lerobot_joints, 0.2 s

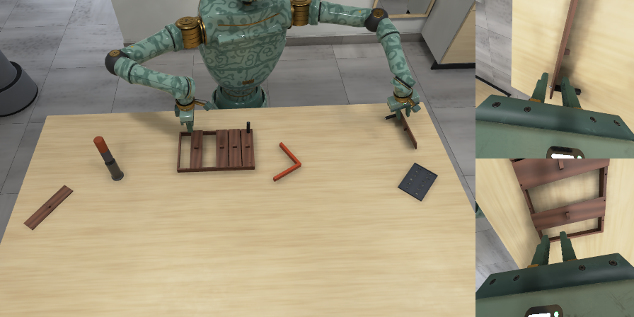R joints 111 74 -94 124 -123 110 -60, 434 -329 119, 0 0 -100, 97 -25 0, 22. L joints 116 59 -122 71 -123 85 -20, 583 557 51, 7 35 -94, -18 -92 -35, 26. Torso joints 198. Base. Camera 1363 -399 1190, -55 16 -82, 29 96 -1
{"right_j1.pos": 110.9, "right_j2.pos": 73.9, "right_j3.pos": -93.9, "right_j4.pos": 124.4, "right_j5.pos": -123.1, "right_j6.pos": 110.0, "right_j7.pos": -60.4, "right_grip.pos": 20, "left_j1.pos": 116.3, "left_j2.pos": 59.2, "left_j3.pos": -122.0, "left_j4.pos": 71.4, "left_j5.pos": -123.3, "left_j6.pos": 84.5, "left_j7.pos": -20.3, "left_grip.pos": 24, "t1.pos": 197.5, "forward.pos": 0.0, "left.pos": 0.0, "turn_left.pos": 0.0}

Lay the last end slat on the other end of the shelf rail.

{"right_j1.pos": 110.9, "right_j2.pos": 73.9, "right_j3.pos": -93.9, "right_j4.pos": 124.4, "right_j5.pos": -123.1, "right_j6.pos": 110.0, "right_j7.pos": -60.4, "right_grip.pos": 20, "left_j1.pos": 115.1, "left_j2.pos": 59.0, "left_j3.pos": -121.7, "left_j4.pos": 70.7, "left_j5.pos": -123.0, "left_j6.pos": 83.4, "left_j7.pos": -20.0, "left_grip.pos": 24, "t1.pos": 197.5, "forward.pos": -0.1, "left.pos": 0.1, "turn_left.pos": 0.0}
